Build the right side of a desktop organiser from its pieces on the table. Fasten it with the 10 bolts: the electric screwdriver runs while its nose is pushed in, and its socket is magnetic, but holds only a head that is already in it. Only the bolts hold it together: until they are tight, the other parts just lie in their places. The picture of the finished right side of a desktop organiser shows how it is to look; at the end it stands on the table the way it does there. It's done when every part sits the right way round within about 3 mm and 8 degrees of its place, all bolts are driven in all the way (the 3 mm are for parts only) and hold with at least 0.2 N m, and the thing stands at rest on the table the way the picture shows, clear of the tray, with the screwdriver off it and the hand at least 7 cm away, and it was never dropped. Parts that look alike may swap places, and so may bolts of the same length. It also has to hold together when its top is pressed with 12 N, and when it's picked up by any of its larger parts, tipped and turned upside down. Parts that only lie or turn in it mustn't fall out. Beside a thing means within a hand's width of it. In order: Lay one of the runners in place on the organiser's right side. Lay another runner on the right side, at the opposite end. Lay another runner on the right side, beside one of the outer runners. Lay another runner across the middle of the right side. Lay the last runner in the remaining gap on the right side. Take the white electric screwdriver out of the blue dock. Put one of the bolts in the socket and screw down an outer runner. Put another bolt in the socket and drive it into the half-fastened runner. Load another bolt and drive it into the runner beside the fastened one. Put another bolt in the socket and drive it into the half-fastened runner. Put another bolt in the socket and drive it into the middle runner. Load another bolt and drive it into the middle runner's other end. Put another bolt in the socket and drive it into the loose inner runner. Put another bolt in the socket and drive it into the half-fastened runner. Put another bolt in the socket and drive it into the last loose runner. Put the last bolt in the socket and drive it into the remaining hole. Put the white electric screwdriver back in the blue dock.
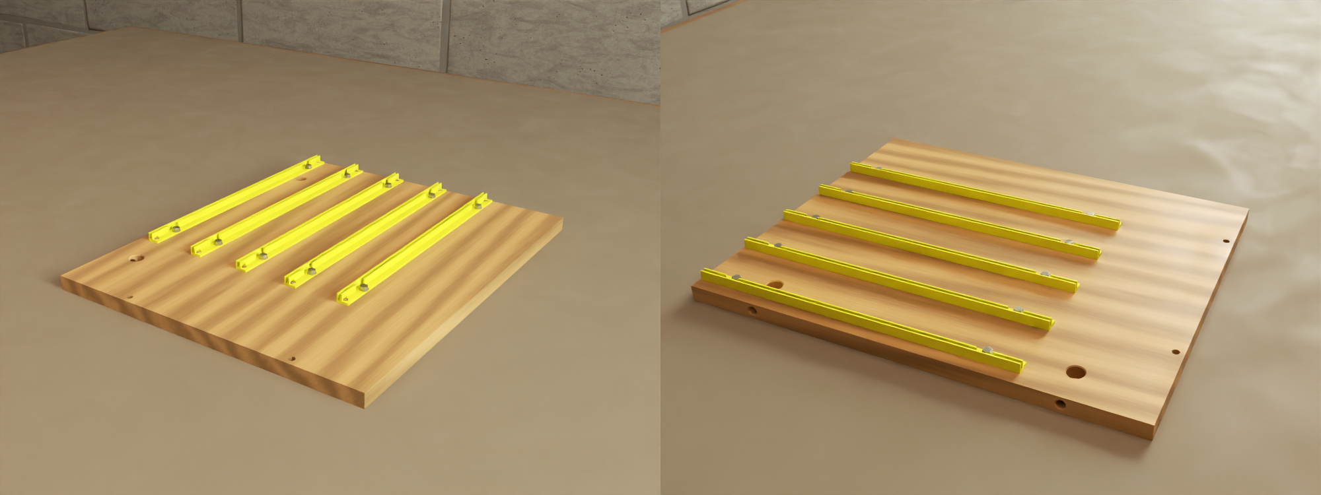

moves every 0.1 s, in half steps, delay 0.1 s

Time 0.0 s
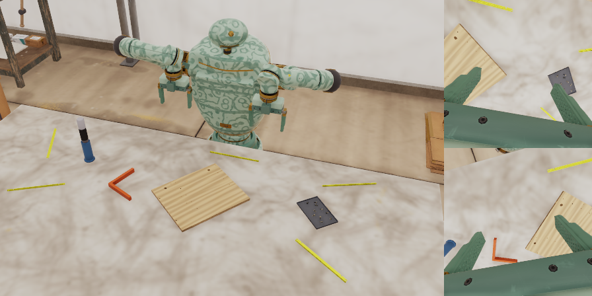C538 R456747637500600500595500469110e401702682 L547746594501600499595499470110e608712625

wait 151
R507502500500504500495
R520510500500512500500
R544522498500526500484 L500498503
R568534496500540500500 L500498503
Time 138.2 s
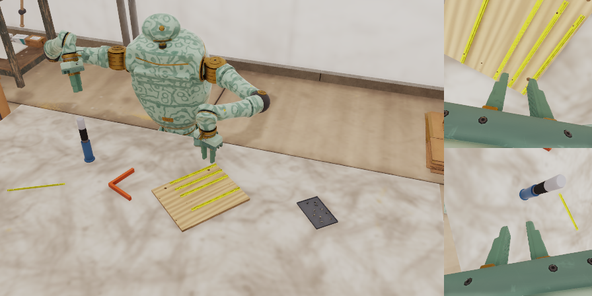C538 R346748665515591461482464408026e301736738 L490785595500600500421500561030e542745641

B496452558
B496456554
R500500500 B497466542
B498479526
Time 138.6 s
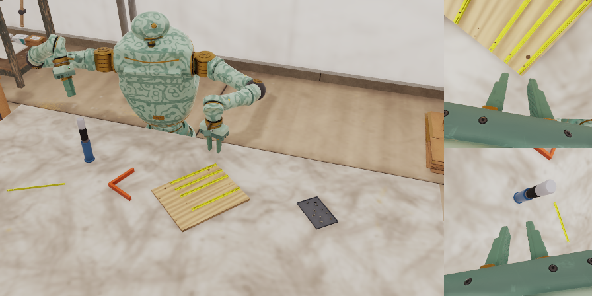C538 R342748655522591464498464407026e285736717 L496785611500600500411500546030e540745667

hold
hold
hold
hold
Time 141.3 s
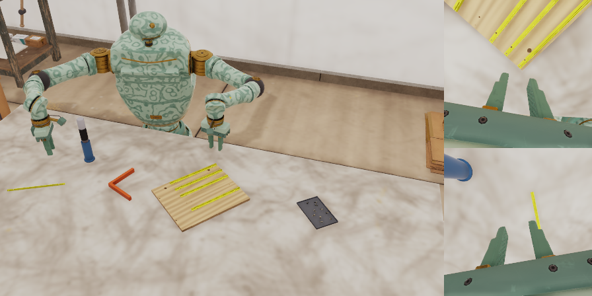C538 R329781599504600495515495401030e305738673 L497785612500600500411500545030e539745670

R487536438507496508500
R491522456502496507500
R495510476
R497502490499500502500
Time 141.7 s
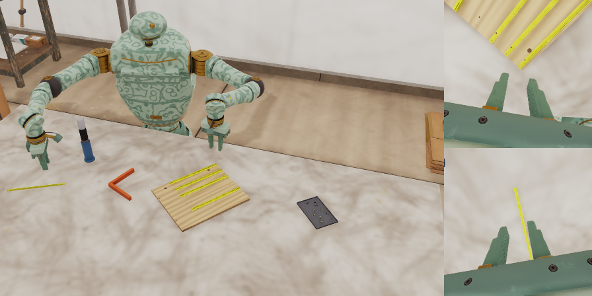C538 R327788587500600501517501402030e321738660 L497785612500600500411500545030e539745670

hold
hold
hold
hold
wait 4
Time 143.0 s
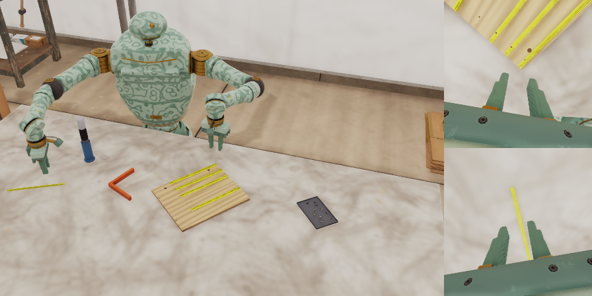C538 R326796587500600501517501401030e323743659 L497785612500600500411500545030e539745670

R497570500500500500493
R500562500500500500495
R500550500
R499534502
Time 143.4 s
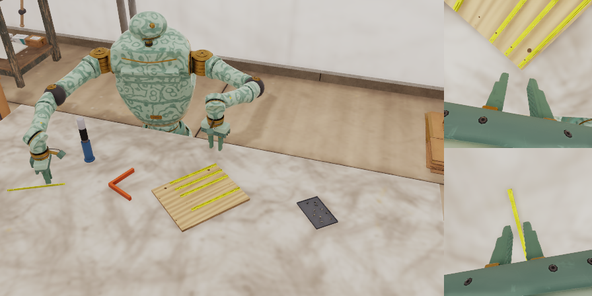C538 R326808587499600501517501401018e324749659 L497785612500600500411500545030e539745670

R499520502
R499508502
hold
R499498502500500500503
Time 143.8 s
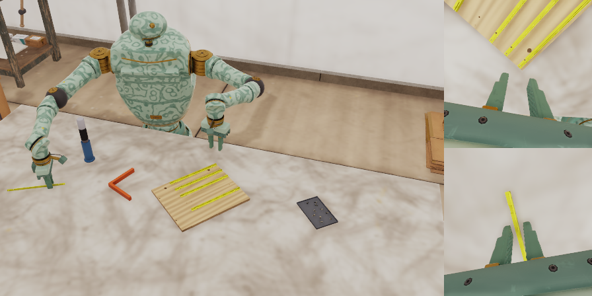C538 R325814587499600500517501401018e325752659 L497785612500600500411500545030e539745670

R500498500500500500493
R502498501500500500493
R502498501500500500495
hold
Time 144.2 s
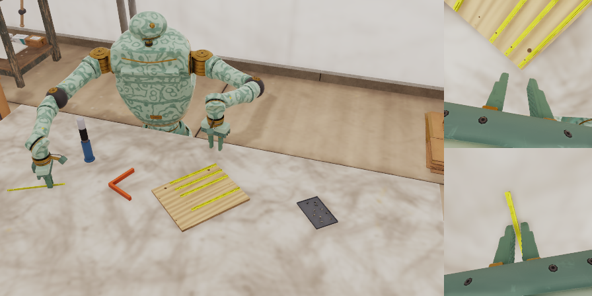C538 R326814587499600501517501401014e325752659 L497785612500600500411500545030e539745670

R499498502498500499495
R499498502498500499497
hold
hold
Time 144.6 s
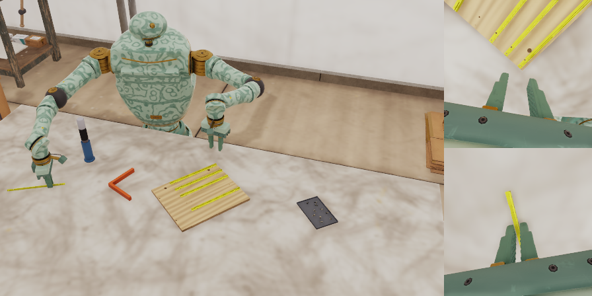C538 R325814587500600500517500401007e324752659 L497785612500600500411500545030e539745670

hold
R502500501500500500497
hold
R500500500500500500504
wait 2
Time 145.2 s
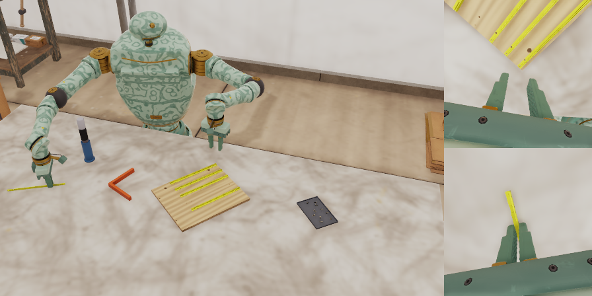C538 R325814587500600500517500401006e324752659 L497785612500600500411500545030e539745670

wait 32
R500498503
R500488503
R499472502
R500450500
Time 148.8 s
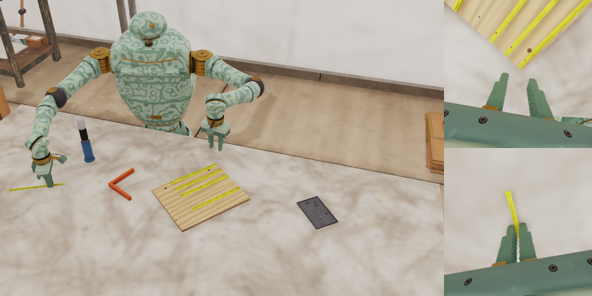C538 R325812587500600500517500401006e323750659 L497785612500600500411500545030e539745670

R500432500
R500424500
R500426500
R502440501
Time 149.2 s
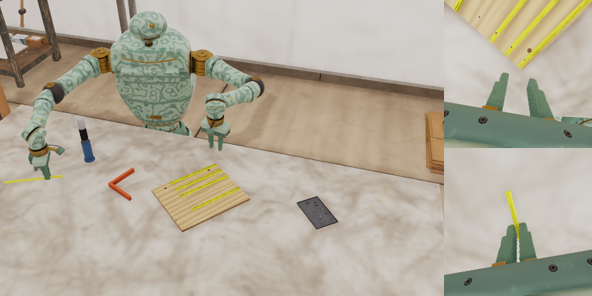C538 R325801586500600500517500401006e322745659 L497785612500600500411500545030e539745670

R500458503
R500478503
hold
hold
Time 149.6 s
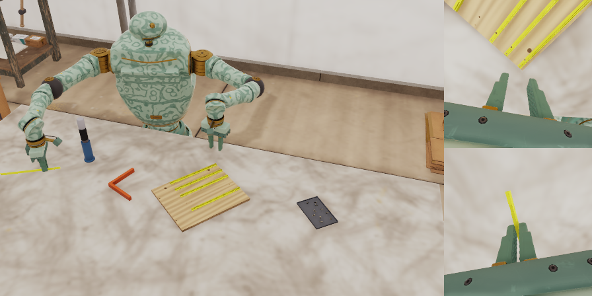C538 R326791587500600500517500401006e322739659 L497785612500600500411500545030e539745670

hold
hold
B500503496
B501513485
B503528469
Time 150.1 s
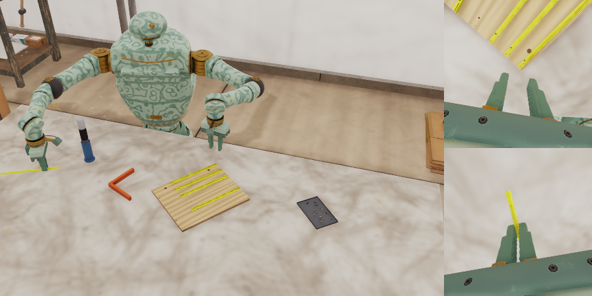C538 R324791588500600500515500401006e323739661 L496785611500600500411500546030e540745667

B504541454
B506551442
B507558435
B508562431
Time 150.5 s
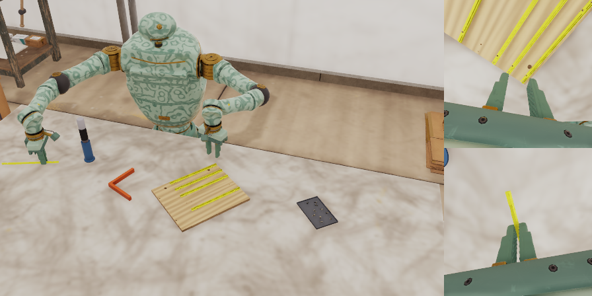C538 R319791602500600500500500400006e329739674 L493785597500600500420500560030e544745646

B508560432
B507555438
B505546448
B503533463
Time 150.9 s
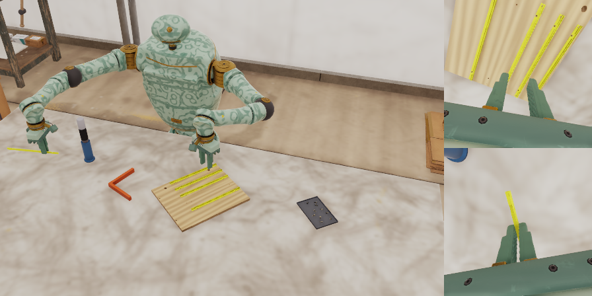C538 R316791616500600500483500401006e336739684 L487785583500600500431500572030e545745626

B502519479
B500510490
B497511487
B493521476
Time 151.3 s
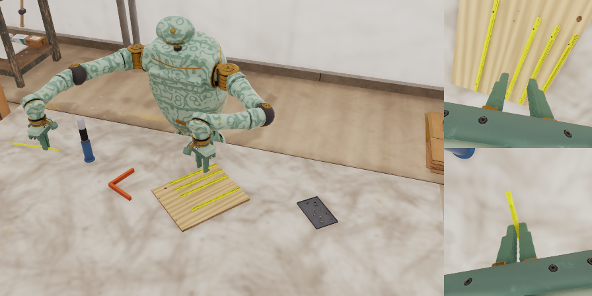C538 R316792623500600500477500403006e342739691 L483785579500600500436500577030e545745615

B490532463
B488541452
B486547445
B485551439
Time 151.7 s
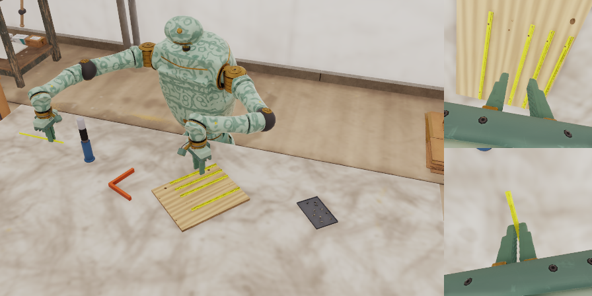C538 R318791638500600500466500406006e349739701 L480785576500600500444500583030e545745607

B485552438
B486552439
B487548445
B488540453
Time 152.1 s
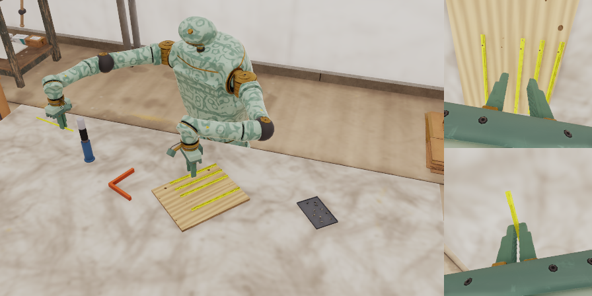C538 R325791664500600500449500414006e370739722 L472785572500600500462500592030e541745588

B490531464
B494520476
B497509489
hold
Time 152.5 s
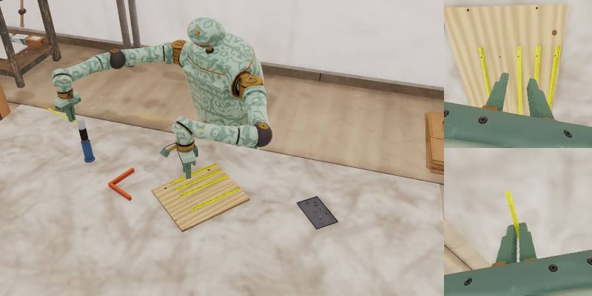C538 R330791674500600500442500418006e378739727 L469785571500600500469500595030e539745582

hold
hold
hold
hold
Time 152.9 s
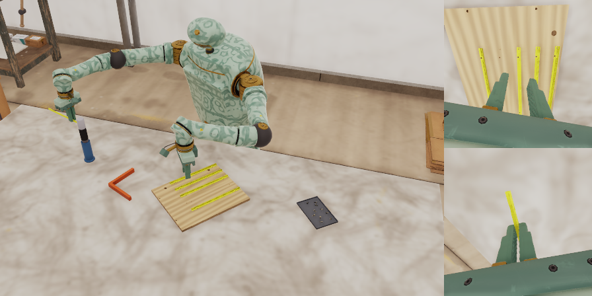C538 R330791674500600500442500418006e379739728 L469785571500600500469500595030e539745582

hold
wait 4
R503498500 L499496504500496500500
R506494499497504500500 L495492514502486501500
R512490497494512498500 L488484526504472505500
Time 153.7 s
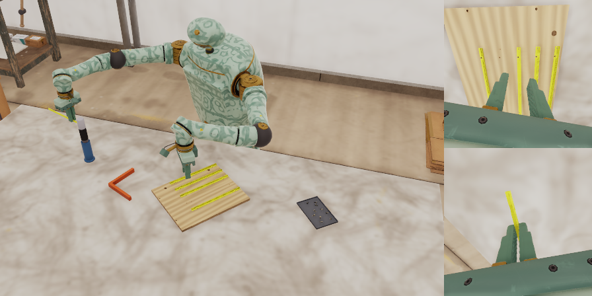C538 R330791674500600500442500418006e379739728 L469785571500600500468500595030e539745582

R522486491488520496500 L478472543507452510500
R531480486485526494500 L471466556512436511500
R539474484480534493500 L465460564514426511500
R545468484479538492500 L464458565516424509500
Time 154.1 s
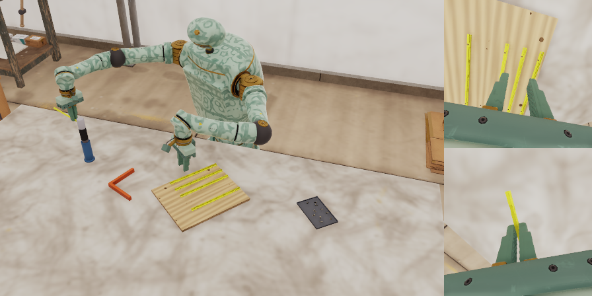C538 R334789672501600493432496427006e377740733 L464780579494600504440493580030e539742582

R548468483478540489500 L465458566518424509500
R549468482476542485500 L465458566521424508500
R548468479478542483500 L464458568524424505500
R548468479478540483500 L463458570526424505500
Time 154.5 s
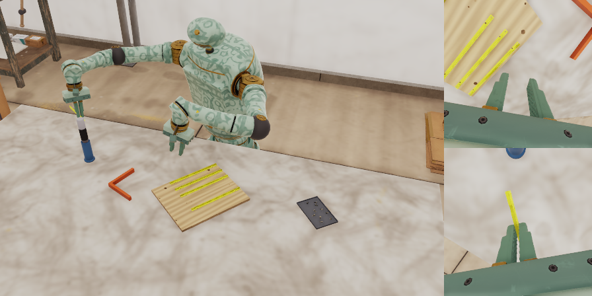C538 R344782668505597475412492454006e376744745 L456771594481598511406479528030e536734582

R548468479477540480500 L464460568528426503500
R550466480478540479500 L465460566529428504500
R547464480480538477500 L464458568530428503500
R547464480479538474500 L464458568534428501500
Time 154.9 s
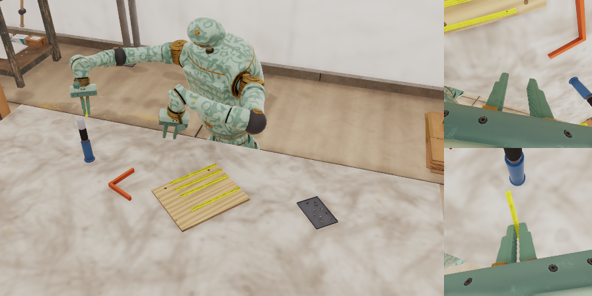C538 R353776664507591460402498479006e376747750 L449764607472595517405476479030e533730582

R547466480479536474500 L465458566536428499500
R547466480479536472500 L465460566538428499500e483462510
R548466479480534470500 L465458566540430497500
R546466479480534470500 L465458566541434496500
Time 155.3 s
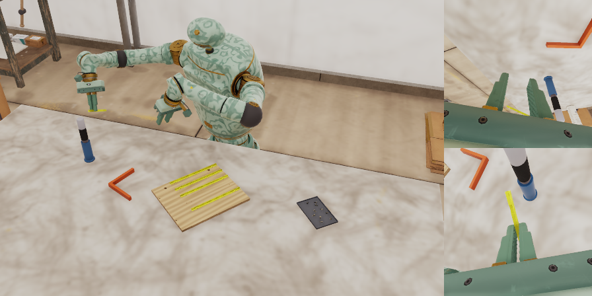C538 R364768659511581443402518507006e376754754 L441754622461589523435491425030e528720585

R547464480481532468500 L465456566544434495500
R548466483481532466500e510536500 L465456566545434496500
R548466483481530466500 L465456566546436495500
R546466482481528466500 L465460564546440492500
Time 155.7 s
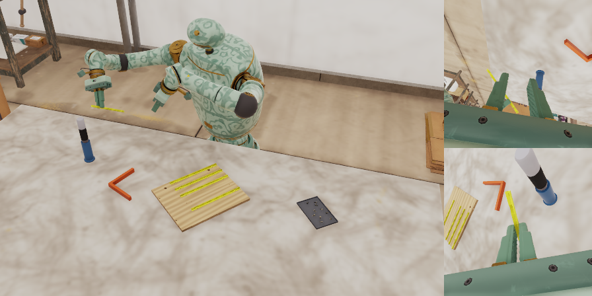C538 R372762655513571431411539524006e378759754 L435747635452583528472516405030e524714587

R546466482482526464500 L466468559543448492500
R543468482482524464500 L467480550536458495500
R539472484485520466500 L470500540524474498500
R531476488488516473500 L474516528511488498500
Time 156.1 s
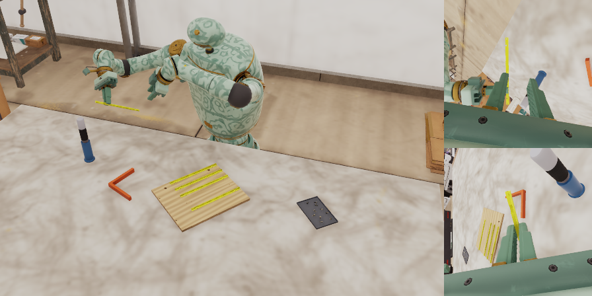C538 R383754651515556419433566533006e380768753 L427740648444576533512547412030e517706592

R522484491493510482500 L481520516504496501500
R514490495496506489500 L490514507
L498506503
R504498501
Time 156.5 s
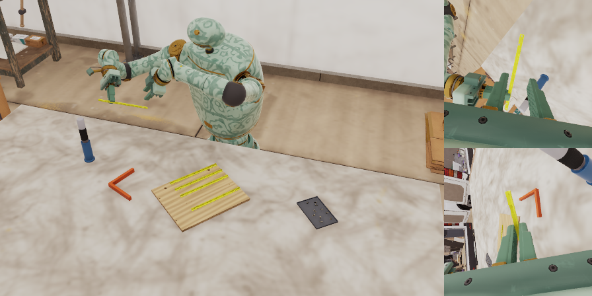C538 R386751649515551415443575534006e381770751 L423744651443575534515550414030e514707593

L502500501
hold
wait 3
L498504503
L491512508498498499500
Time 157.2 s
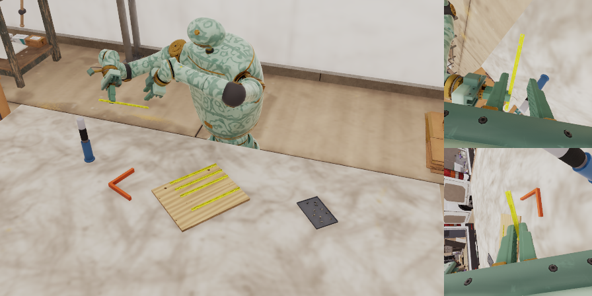C538 R387751649516550415443575534006e381770751 L423744651443575534514550414030e514707592

L484524515497496498500
L476534522495496496500
L472544527495496496497
L471546526496496499507e458494523
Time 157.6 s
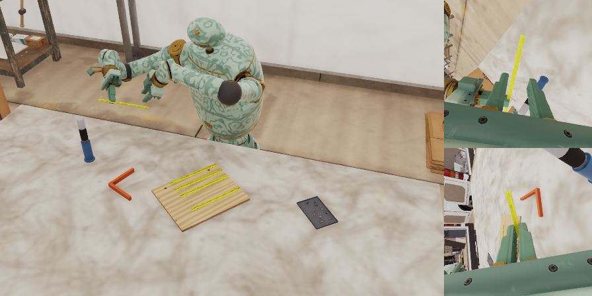C538 R387751649516550415443575534006e381770752 L419750655444577531517547413030e507707596

L470544523497496500493
L471542518
L475536516500500500494
L480528513
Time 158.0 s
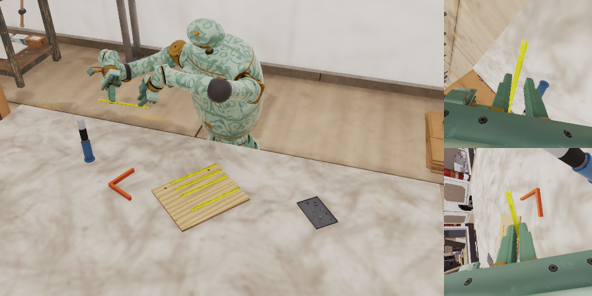C538 R387751649516550415443575534006e381770751 L413759659444578528519546413020e500707599

L487516508
L494510505
L498504503
hold
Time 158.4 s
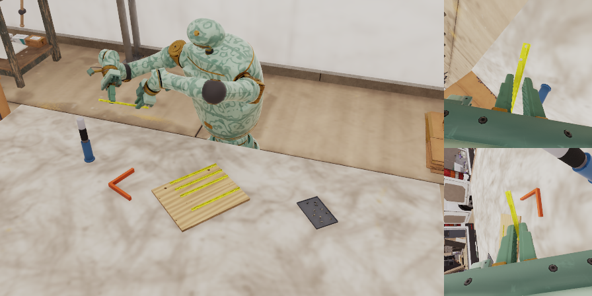C538 R387751649516550415443575534006e381770751 L410763661444578529519546413015e496709600

hold
L500500500500500500494
hold
hold
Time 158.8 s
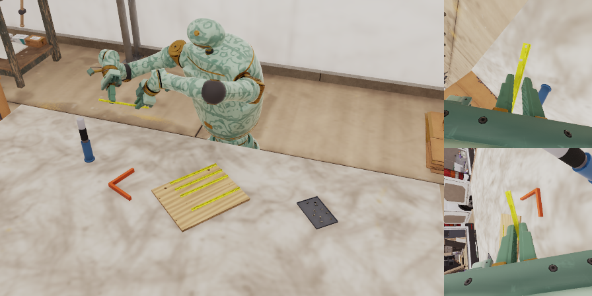C538 R387751649516550415443575534006e381770751 L410763661444578529519546413008e496709600

L502498501500500500497
hold
L502498501500500500497
hold
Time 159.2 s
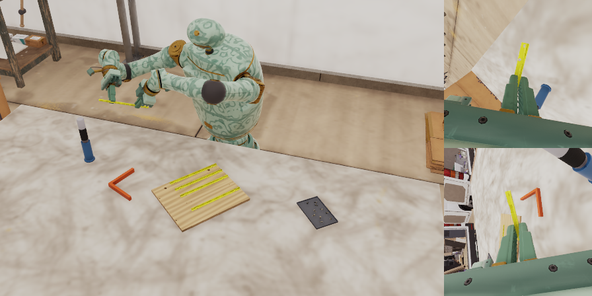C538 R387751649516550415443575534006e381770751 L410763661444578529519546413003e496709600

hold
L502498501499500502504
hold
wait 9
R500498500500500500520
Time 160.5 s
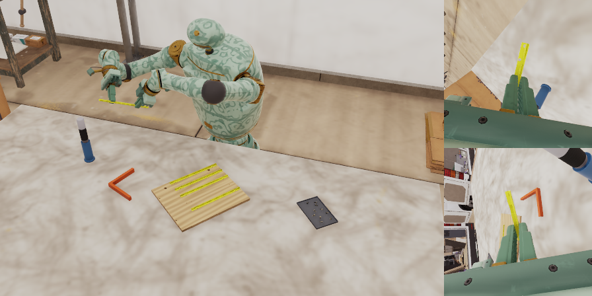C538 R387751649516550415443575534006e381770751 L410763661444578529519546413003e496709600

hold
hold
hold
hold
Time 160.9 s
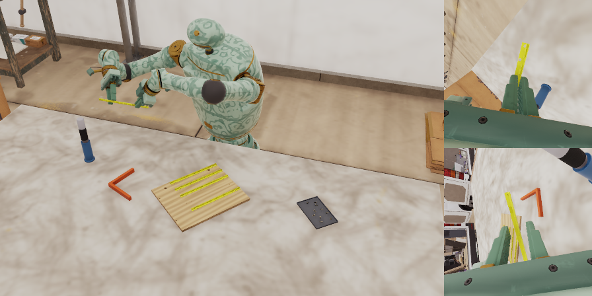C538 R387751649516550415443575534026e381770751 L410763661444578528519546413003e496709600

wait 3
R501498506
R498490519
R494478538
R489464562 L503500500
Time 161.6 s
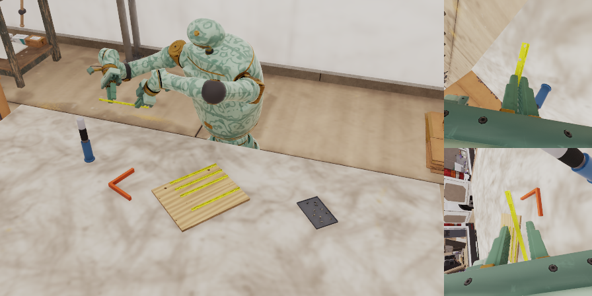C538 R386749653516550415443575534026e380769754 L410763661444578528519546413003e496709600

R486456579 L508502493494506501500
R487456588503502500500 L524510471482522501500
R492466591511506498500 L541520448469538502500
R502488594527512498500 L552526431462550504500
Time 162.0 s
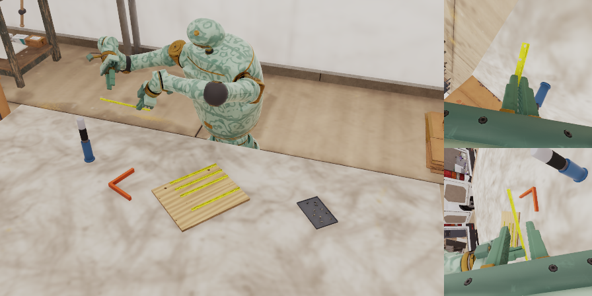C538 R383741670514552416444574537026e381763768 L414766655447580527505535406003e500712596

R510508600540520497500 L558530423458558503500
R515520604546526499500 L561532418456562502500
R515522606548528499500 L564532418456564502500
R517524608548530499500 L562530417457564500500e559526474
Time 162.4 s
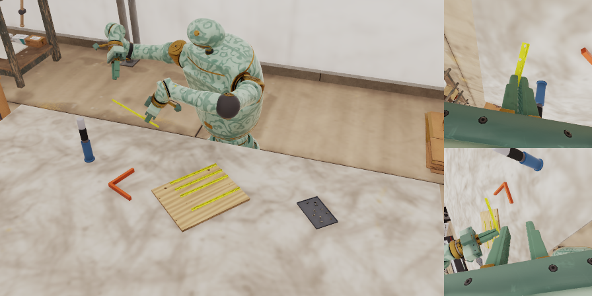C538 R385743689503572431452562562026e382754779 L425771641454586523468509406003e509718590

R516524605546530499500e523452550 L561530418458566499500
R514520588537524500500 L561530418461568498500
R509516564529518502500 L562534414465568496500
R505506534517510500500 L560530413466568495500
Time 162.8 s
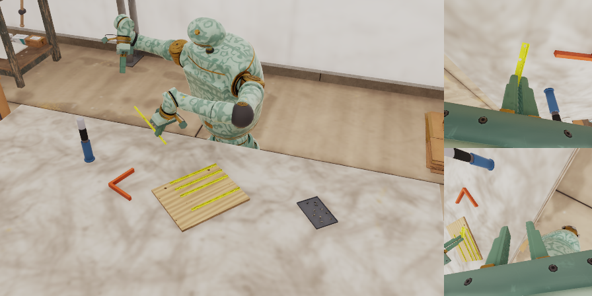C538 R388748708492588454467541585026e387744790 L437777623464591518428485432003e521725585

L562530414466570495500
R500500503 L562532414469572494500
L561532416472572494500
L562532417475572494500e544520498
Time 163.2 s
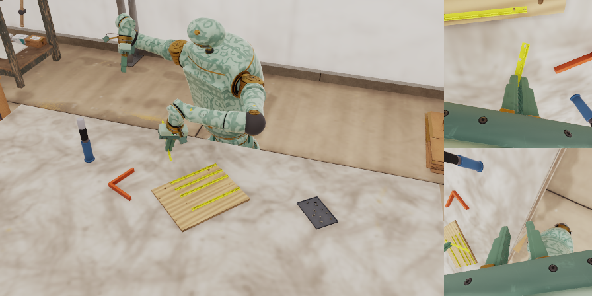C538 R388748711491591459469537588026e388742791 L451785603476596512403478487003e535733582

L562530417476572492500
L564530415477574490500
L564530415480574490500
L566528415483574490500
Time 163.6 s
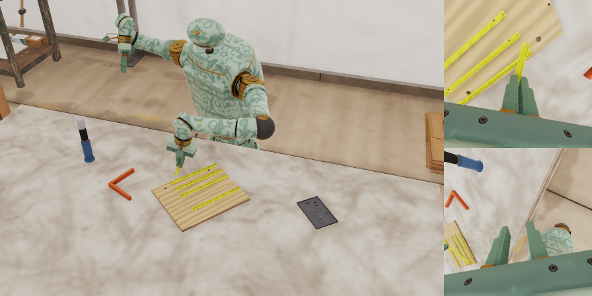C538 R388748711491591459469537588026e387742791 L464791586487599506410486541003e543738582

L564528418484572488500
L559530422487570488500
L549534432490560487500
L531542456493538492500
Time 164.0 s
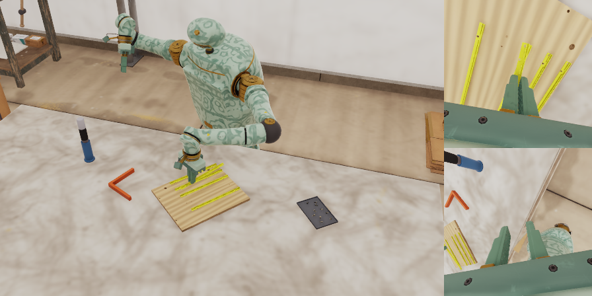C538 R388748711491591459469537588026e387742791 L475797571497600502436497577003e548741582

L514546481495518496500e502512501
L505542494
L500528500
L502516501
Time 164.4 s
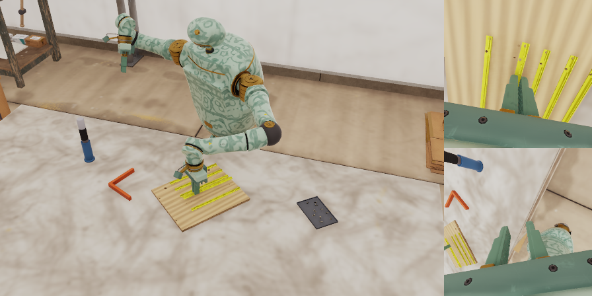C538 R388748711491591459469537588026e388742791 L477806567500600499446500584003e548744583

hold
hold
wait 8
L503502500
L511508496503500500500
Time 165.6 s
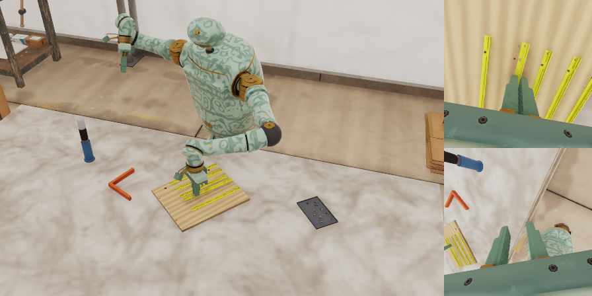C538 R388748711491591459469537588026e388742791 L477807567500600499446500584003e548745583

L515510494
L511506496
hold
hold
